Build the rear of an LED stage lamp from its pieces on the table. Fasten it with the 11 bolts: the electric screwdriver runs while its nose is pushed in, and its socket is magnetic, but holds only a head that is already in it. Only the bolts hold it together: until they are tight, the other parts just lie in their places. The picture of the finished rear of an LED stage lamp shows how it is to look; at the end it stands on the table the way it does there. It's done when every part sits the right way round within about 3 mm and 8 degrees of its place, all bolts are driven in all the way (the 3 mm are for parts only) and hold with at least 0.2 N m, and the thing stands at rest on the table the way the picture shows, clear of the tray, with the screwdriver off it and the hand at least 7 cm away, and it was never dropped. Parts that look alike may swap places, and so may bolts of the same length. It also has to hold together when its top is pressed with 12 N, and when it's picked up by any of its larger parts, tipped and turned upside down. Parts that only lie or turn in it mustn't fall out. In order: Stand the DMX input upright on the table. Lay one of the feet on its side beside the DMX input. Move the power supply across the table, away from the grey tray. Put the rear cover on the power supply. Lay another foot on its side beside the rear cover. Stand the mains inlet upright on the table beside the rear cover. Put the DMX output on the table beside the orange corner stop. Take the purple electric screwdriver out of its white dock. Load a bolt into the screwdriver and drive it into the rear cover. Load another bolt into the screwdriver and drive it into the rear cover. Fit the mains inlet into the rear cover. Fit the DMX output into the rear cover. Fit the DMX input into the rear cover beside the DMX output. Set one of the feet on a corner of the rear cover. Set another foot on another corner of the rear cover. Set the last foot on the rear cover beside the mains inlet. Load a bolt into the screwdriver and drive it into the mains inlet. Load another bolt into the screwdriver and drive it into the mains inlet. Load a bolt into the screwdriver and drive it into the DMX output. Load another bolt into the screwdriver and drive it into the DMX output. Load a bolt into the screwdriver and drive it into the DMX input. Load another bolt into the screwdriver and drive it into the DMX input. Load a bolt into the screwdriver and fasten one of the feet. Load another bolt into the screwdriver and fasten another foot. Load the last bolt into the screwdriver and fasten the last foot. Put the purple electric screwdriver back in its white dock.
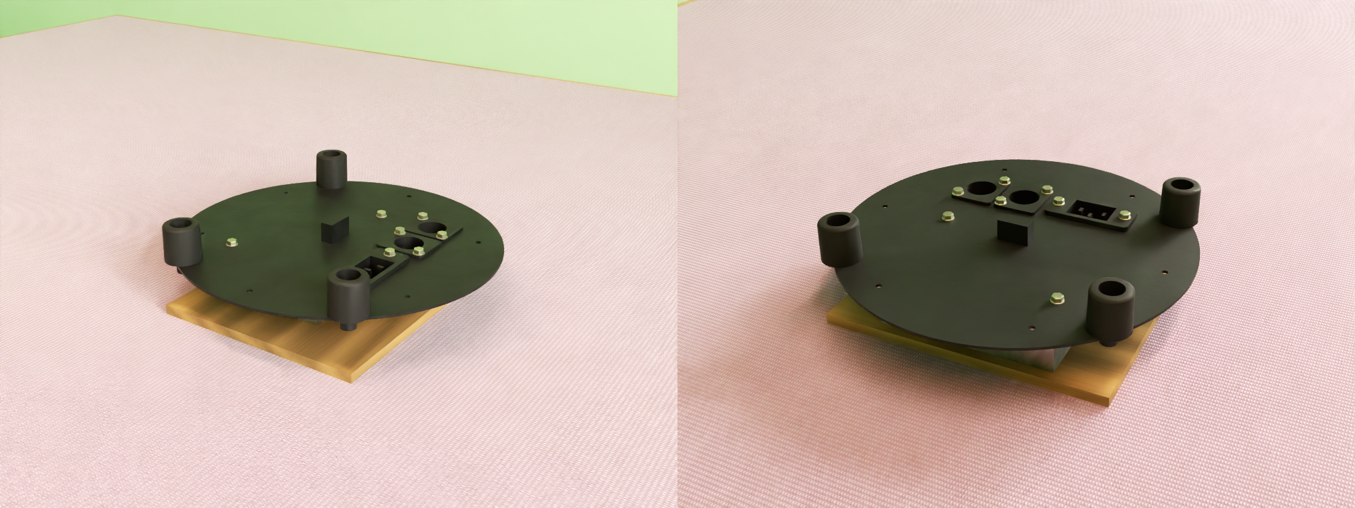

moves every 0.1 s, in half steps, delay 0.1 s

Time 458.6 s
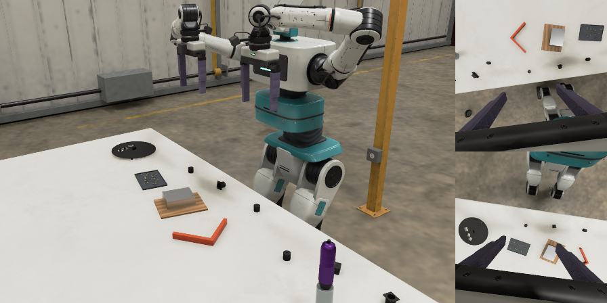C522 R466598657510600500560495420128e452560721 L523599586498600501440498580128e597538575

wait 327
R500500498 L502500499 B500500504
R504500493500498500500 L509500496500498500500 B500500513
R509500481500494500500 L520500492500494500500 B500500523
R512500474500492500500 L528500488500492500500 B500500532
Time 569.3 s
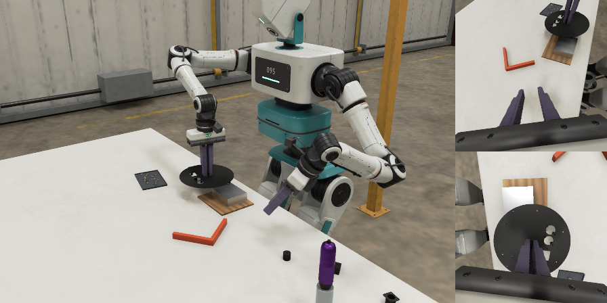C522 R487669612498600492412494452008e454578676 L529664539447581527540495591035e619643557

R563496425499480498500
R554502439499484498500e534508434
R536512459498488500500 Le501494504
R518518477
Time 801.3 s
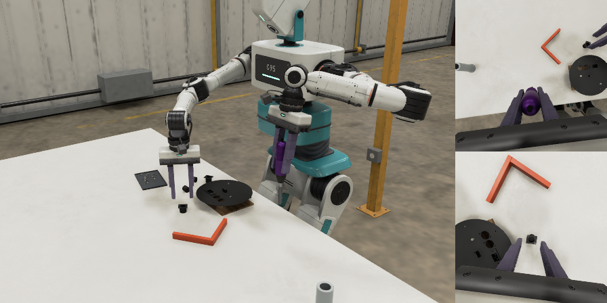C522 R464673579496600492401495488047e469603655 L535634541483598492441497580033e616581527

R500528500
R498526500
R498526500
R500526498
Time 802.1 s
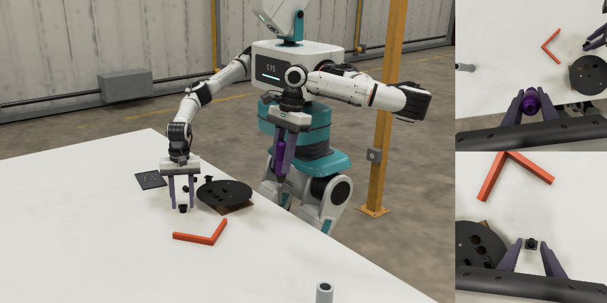C522 R463681578496600492401495488047e471607653 L535634541483598492441497580033e616581527

R500500502500500502460
R500500500500500500460
hold
R500500498500500500464
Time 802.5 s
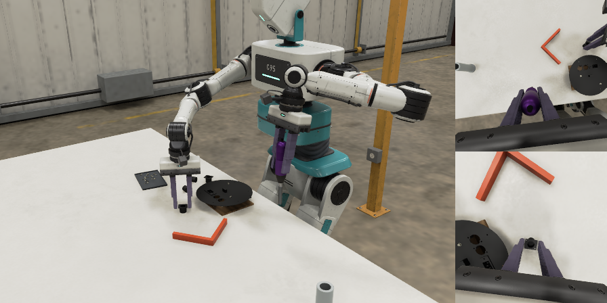C522 R463681578495600492401495488030e471607654 L535634541483598492441497580033e616581527

R500500500
hold
hold
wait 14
R500488500
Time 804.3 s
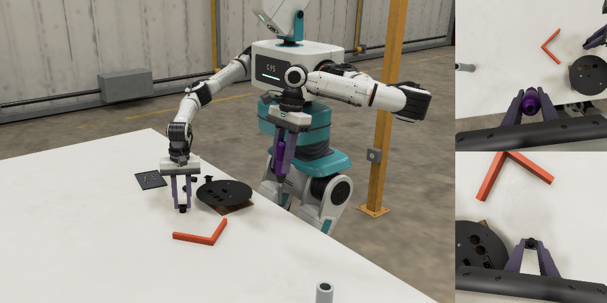C522 R463681578495600492401494488031e471607654 L535634541483598492441497580033e616581527

R500472500
R502456500
R506446499
R522446503500492498500
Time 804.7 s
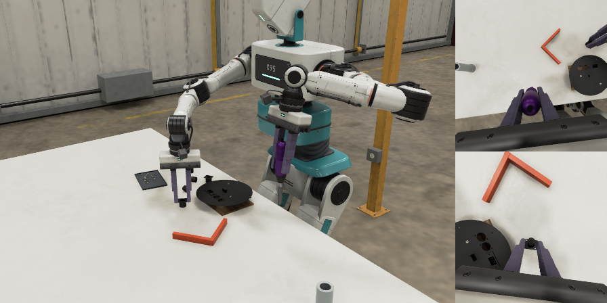C522 R464673578495600492401494488031e469603655 L535634541483598492441497580033e616581527

R544454506500480498500
R565464505500470500500
R581472505502462500500
R587476506502460499500e505504495
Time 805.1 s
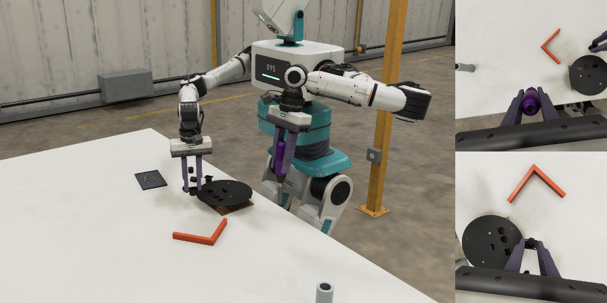C522 R480663581497600491407494463031e467600656 L535634541483598492441497580033e617581527

R586476508500460498500 Le502494500
R574488509500464498500
R558504508500472498500
R538518503502484499500
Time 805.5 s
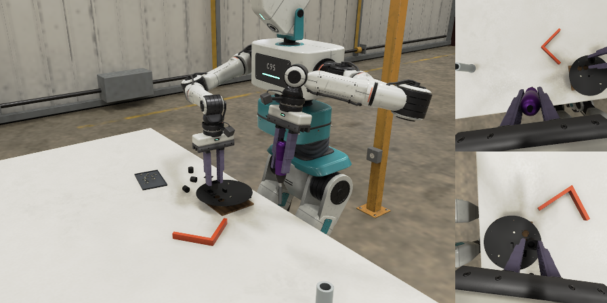C522 R494662583500600491418494443031e468601655 L535634541483598492441497580033e617580528

R518524500500494498500
R506528501
R502532500
R500530500
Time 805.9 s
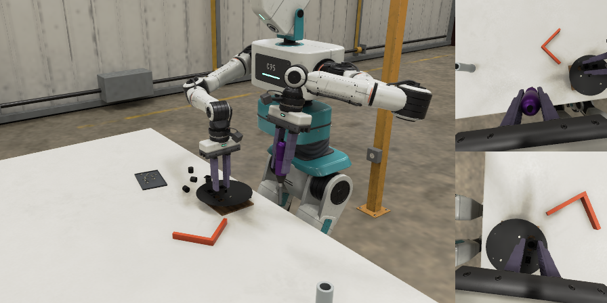C522 R496668583501600491420495441031e470604654 L535634541483598492441497580033e617580528

R500524500
R500514502
hold
hold
